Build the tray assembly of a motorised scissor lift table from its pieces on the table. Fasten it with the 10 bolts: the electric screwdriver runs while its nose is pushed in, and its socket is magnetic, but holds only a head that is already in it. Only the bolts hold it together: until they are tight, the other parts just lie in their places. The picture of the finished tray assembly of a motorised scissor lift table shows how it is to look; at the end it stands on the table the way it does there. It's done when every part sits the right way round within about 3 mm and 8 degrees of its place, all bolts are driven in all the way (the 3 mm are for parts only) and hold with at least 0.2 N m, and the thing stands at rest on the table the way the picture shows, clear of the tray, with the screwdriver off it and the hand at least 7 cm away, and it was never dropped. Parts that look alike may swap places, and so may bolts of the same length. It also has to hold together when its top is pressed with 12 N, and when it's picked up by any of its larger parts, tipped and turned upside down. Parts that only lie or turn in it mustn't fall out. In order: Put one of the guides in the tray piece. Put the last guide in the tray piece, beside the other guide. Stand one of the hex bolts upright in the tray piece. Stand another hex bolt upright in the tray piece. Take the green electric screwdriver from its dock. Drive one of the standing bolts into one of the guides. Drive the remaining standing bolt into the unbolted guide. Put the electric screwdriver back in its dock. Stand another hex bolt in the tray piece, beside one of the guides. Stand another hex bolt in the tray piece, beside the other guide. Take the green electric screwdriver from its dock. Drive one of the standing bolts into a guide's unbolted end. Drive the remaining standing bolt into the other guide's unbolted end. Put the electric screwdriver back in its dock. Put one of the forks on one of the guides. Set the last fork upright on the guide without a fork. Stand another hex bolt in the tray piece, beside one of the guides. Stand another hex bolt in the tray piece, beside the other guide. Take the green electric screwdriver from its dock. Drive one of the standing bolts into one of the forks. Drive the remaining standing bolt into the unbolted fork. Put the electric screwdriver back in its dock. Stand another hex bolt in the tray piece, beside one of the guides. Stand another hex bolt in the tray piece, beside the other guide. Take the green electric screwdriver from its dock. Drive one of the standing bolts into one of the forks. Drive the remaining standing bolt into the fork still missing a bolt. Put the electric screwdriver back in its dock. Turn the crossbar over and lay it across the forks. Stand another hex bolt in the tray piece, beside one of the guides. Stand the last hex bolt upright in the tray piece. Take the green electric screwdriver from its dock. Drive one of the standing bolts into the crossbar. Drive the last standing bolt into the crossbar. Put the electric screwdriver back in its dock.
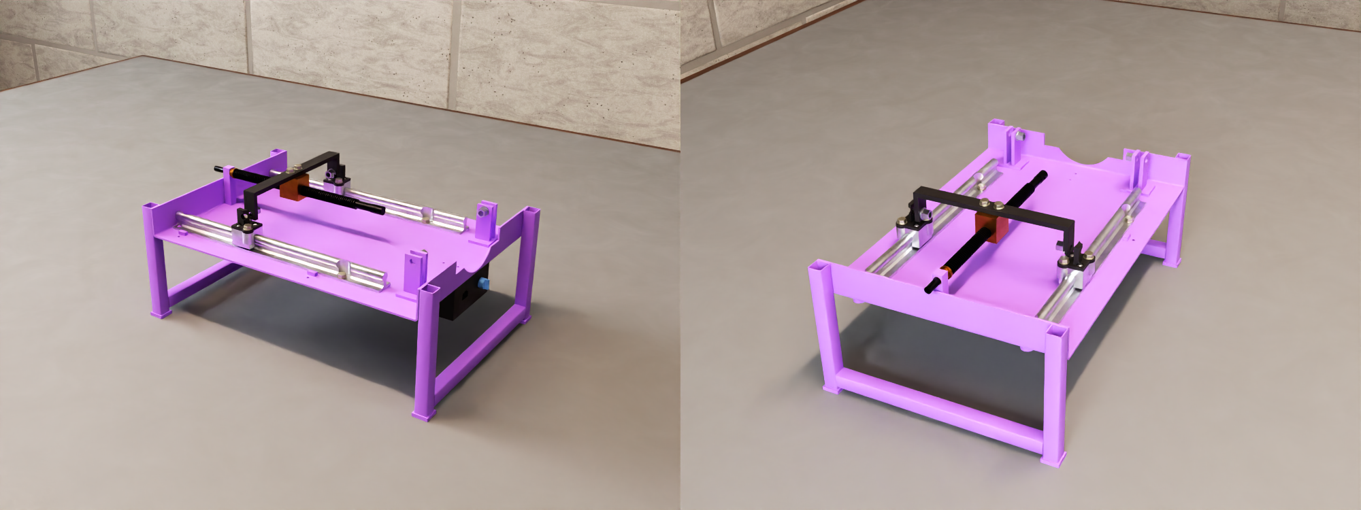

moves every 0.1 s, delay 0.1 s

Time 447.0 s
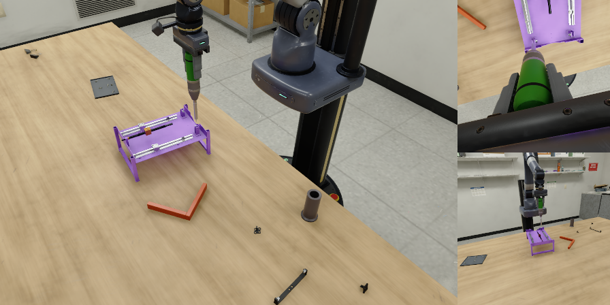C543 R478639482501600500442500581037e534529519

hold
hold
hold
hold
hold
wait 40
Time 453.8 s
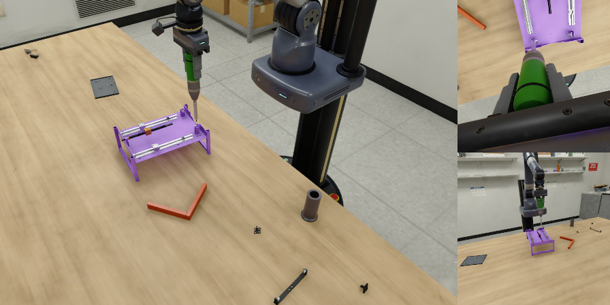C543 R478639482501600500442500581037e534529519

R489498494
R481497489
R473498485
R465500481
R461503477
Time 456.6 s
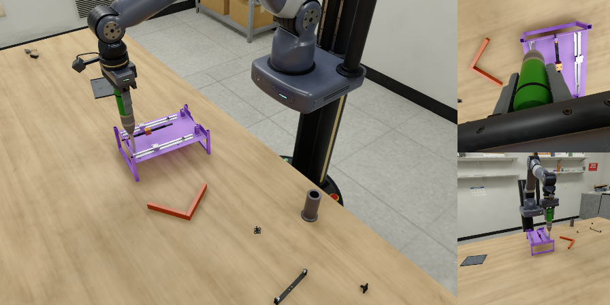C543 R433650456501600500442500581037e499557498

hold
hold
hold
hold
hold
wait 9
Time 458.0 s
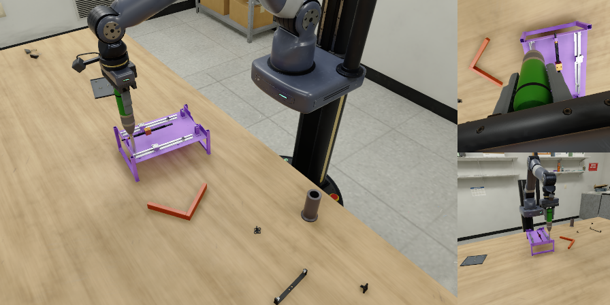C543 R433650456501600500442500581037e499557498

hold
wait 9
R501499501
R501500501
R500500501
R500501501
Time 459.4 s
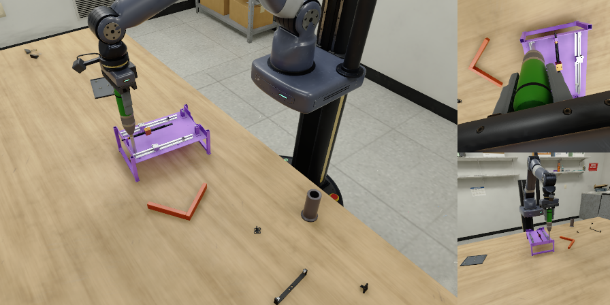C543 R433650456501600500442500581037e498558497

R500501501
R501501501
R501501501
R501501501
R500501501
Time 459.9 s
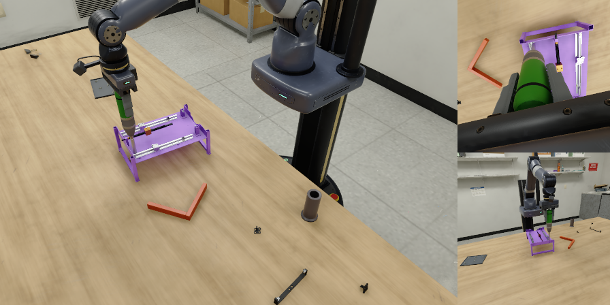C543 R433652456501600500442500581037e498558497

R501501501
R501498501
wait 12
R500499501
R500500501
hold
R501502501
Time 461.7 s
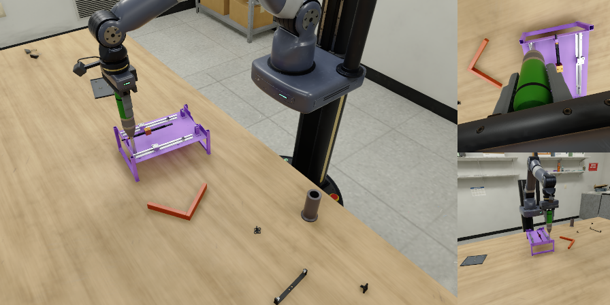C543 R433652456501600500442500581037e498558497

R500503501
hold
R501502501
hold
R501502501
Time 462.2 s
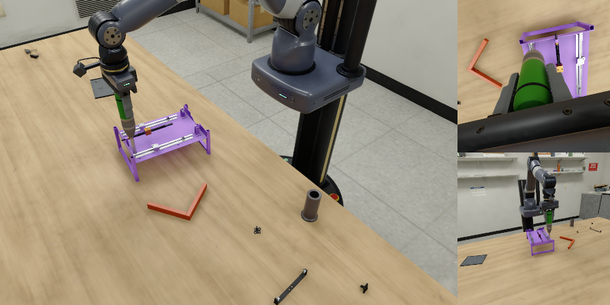C543 R433653456501600500442500581037e498559497

hold
R500503501
hold
hold
hold
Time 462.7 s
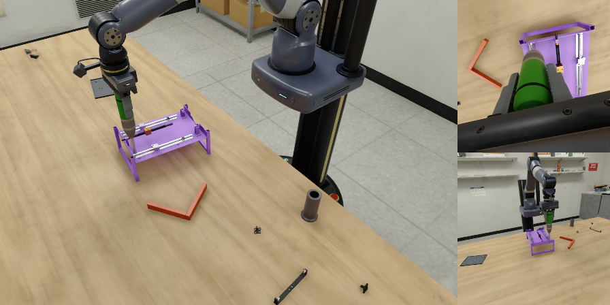C543 R433653456501600500442500581037e497559497

R501503501
hold
hold
hold
hold
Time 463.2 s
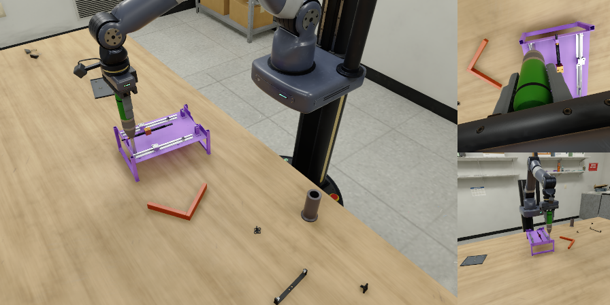C543 R433654456501600500442500581037e497559497

hold
hold
hold
hold
hold
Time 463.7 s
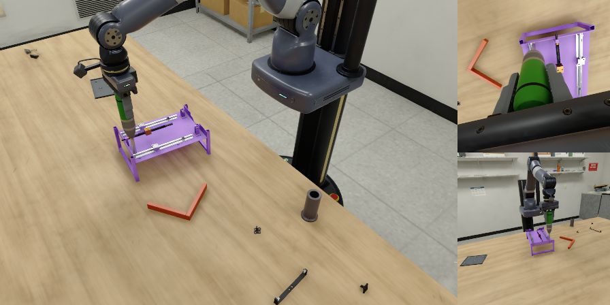C543 R433654456501600500442500581037e497559497

R501503501
hold
hold
hold
hold
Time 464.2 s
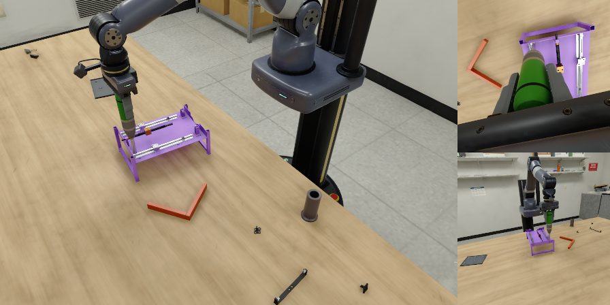C543 R433654456501600500442500581037e497559497

hold
R500503501
hold
R501503501
hold
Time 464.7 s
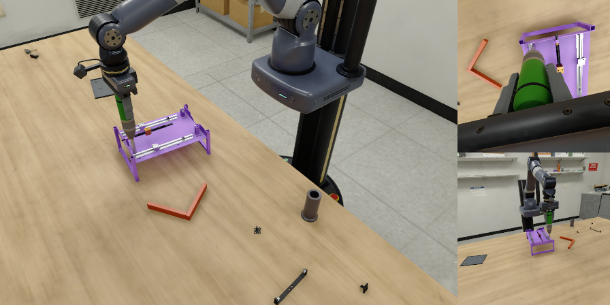C543 R433654456501600500442500581037e497559497

hold
hold
hold
hold
hold
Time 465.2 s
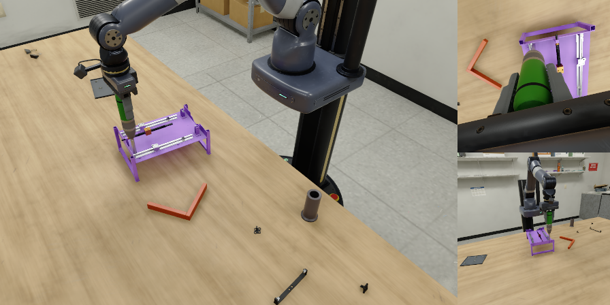C543 R433654456501600500442500581037e497559497

hold
hold
hold
R500503501
hold
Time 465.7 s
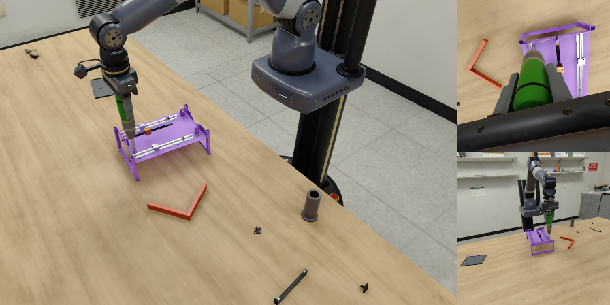C543 R433654456501600500442500581037e497559497

hold
hold
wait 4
R501500500500497501500
R501497501500495501500
R500495501500496500500
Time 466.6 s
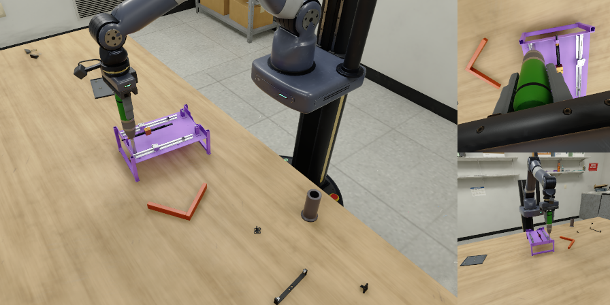C543 R433654456501600501439500579037e498559497

R500495501
R500494500
hold
hold
hold
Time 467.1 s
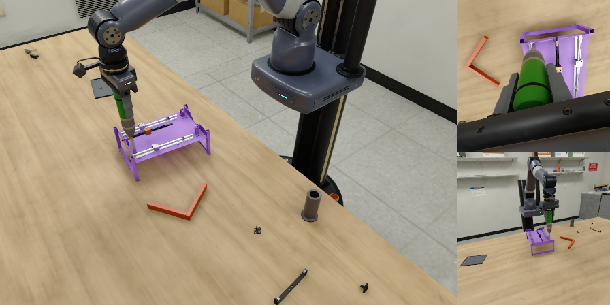C543 R433653456501600501438500578037e498559497

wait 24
R501496501
R501493501
R502488501
R503484501
R511486498
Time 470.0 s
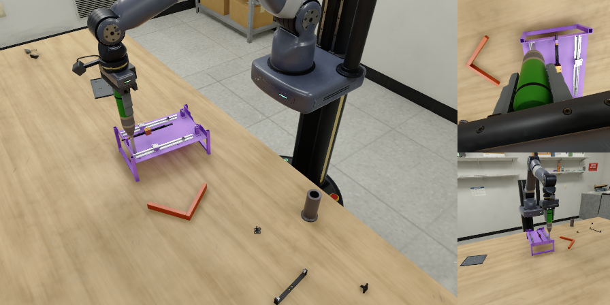C543 R433649456501600501438500578037e499557498

R520490495
R531494491
R540497489
R546498488
R550497487
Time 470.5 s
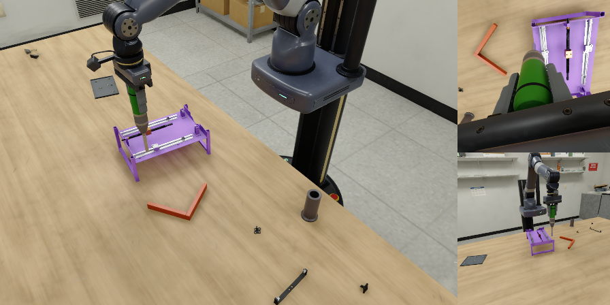C543 R448646451501600501438500578037e510548497

R551497486
R551498486
R550499485
R550499483
R550498483
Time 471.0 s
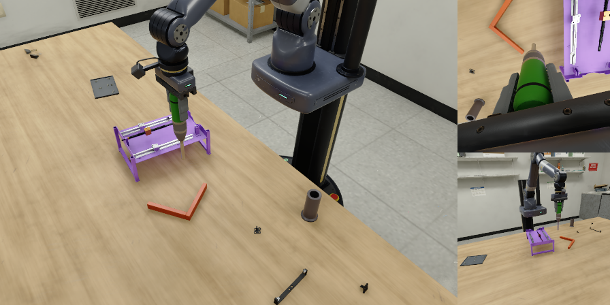C543 R476646442500600501438500578037e524541495

R551498484
R550498486
R551498487
R550497486
R549497485
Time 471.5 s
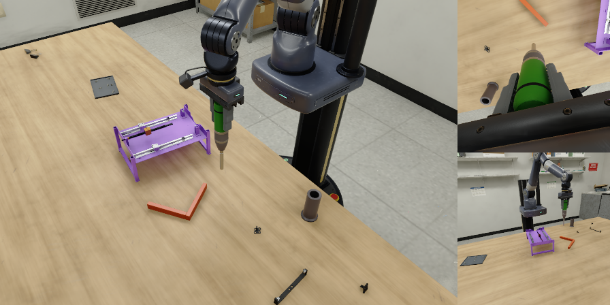C543 R504647432500600501438500578037e537538493

R550497485
R550498485
R551499486
R551499486
R551499485
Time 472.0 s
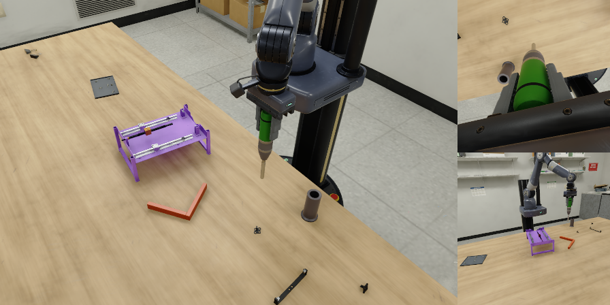C543 R532647423500600501438499578037e548538489

R550498484
R547498485
R543498486
R532498490
R518497495
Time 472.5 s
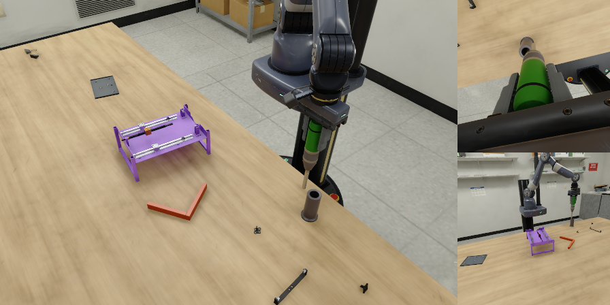C543 R557647414500600501438499578037e558540484

R508497499
hold
hold
hold
hold
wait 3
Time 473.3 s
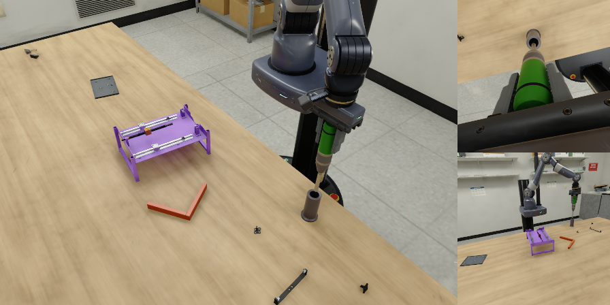C543 R561646413501600501438500578037e559541484

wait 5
R500499501
R500500501
R500502501
R499507502
R499513502
R500520501
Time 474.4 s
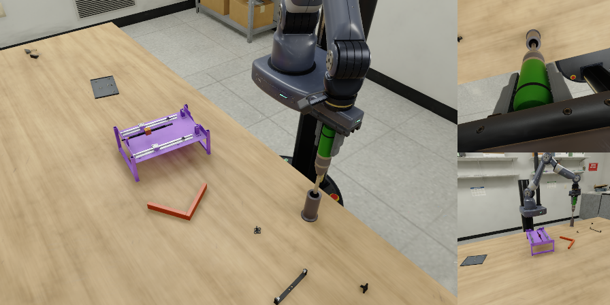C543 R561651414501600501438500578037e559542482

R500525501
R499527501
R499526501
R500522501
R500516501
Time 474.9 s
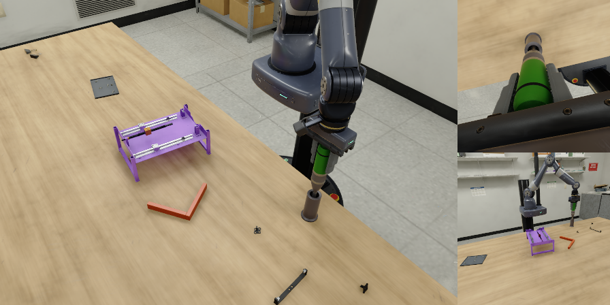C543 R561666413501600501438500578037e559548474

R500511502
R500508501
R500505501
R500503500
R500501501
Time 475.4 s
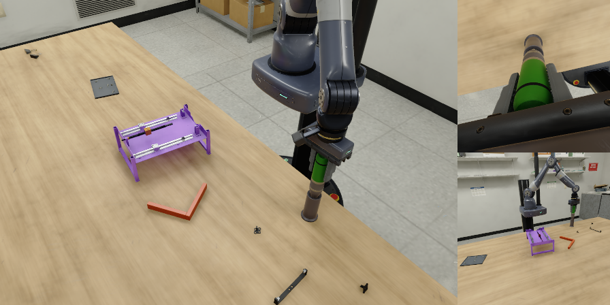C543 R561671413501600501438500578037e559551471

R500501501500500501521
R500500501
hold
hold
hold
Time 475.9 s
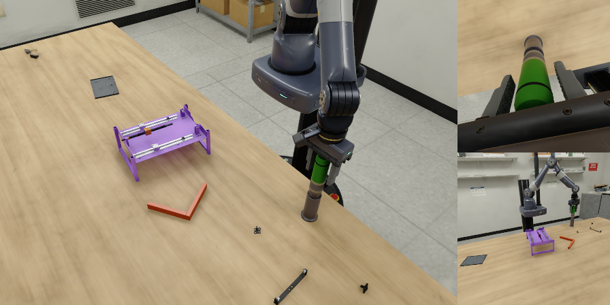C543 R561671413500600501438499578058e559551471

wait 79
R499495501
R499488501
R500476501
R500465501
R499459501499499499500
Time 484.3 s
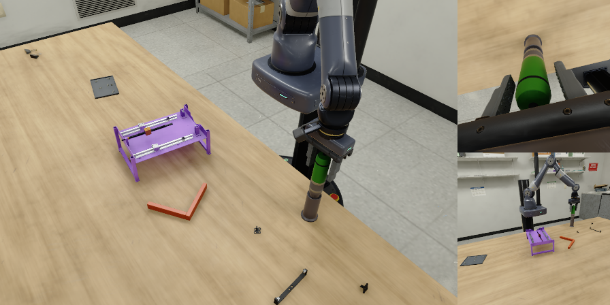C543 R561664413500600501438499578058e559546476

R497460499499499499462
R494470498500496500500
R490483497501493500500
R484494495500489500500
R479503493500486500500
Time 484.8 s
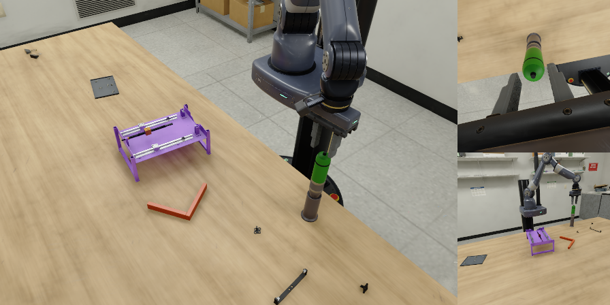C543 R557648412501600500431500573030e557542482

R476513491500484500500
R474522490500483500500
R473530491500482500500
R473536491499482501500
R474538491499483501500
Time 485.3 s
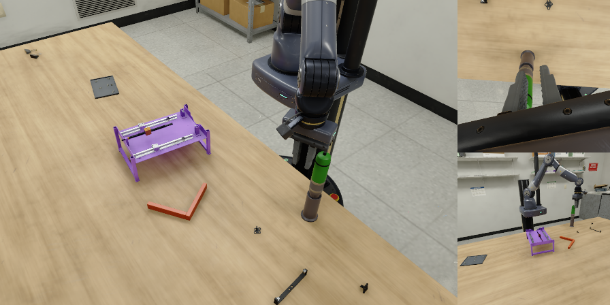C543 R543660407501600501412500547020e550551472

R474539492500483500500
R475541492500484500500
R476542493499485500500
R479543493499486500500
R482544494499488500500
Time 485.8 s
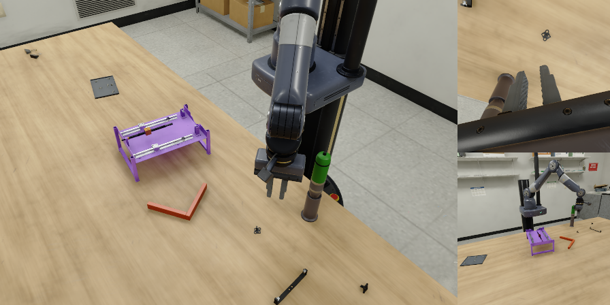C543 R530683402501600501402501518020e541567460

R485544494499489501500
R486543495499490501500
R490533496500493500500
R494520498500496500500
R498509500
